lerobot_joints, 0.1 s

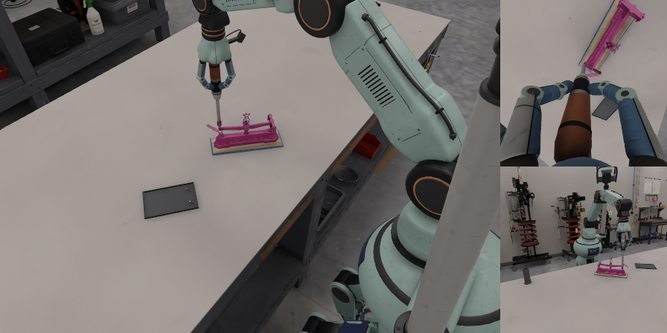R joints 9 39 63 2 66 -146, 614 -92 221, 5 0 -100, -73 68 -4, 22, tips 0 -25 145, 14 7 143, -15 6 144. Torso joints 253. Base. Camera -19 567 836, 42 -54 -73, -79 -61 -1
{"j1.pos": 8.5, "j2.pos": 39.0, "j3.pos": 63.0, "j4.pos": 1.5, "j5.pos": 66.3, "j6.pos": -146.0, "grip.pos": 15, "thumb_x.pos": 0.0, "thumb_y.pos": -25.2, "thumb_z.pos": 145.2, "index_x.pos": 14.0, "index_y.pos": 7.4, "index_z.pos": 143.4, "middle_x.pos": -14.6, "middle_y.pos": 6.4, "middle_z.pos": 144.0, "t1.pos": 253.2, "forward.pos": 0.0, "left.pos": 0.0, "turn_left.pos": 0.0}

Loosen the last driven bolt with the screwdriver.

{"j1.pos": 8.5, "j2.pos": 39.0, "j3.pos": 62.9, "j4.pos": 1.5, "j5.pos": 66.6, "j6.pos": -145.9, "grip.pos": 5, "thumb_x.pos": -1.0, "thumb_y.pos": 5.8, "thumb_z.pos": 127.4, "index_x.pos": -11.3, "index_y.pos": -11.2, "index_z.pos": 123.5, "middle_x.pos": 8.2, "middle_y.pos": -14.1, "middle_z.pos": 123.9, "t1.pos": 253.0, "forward.pos": -0.1, "left.pos": 0.1, "turn_left.pos": 0.0}
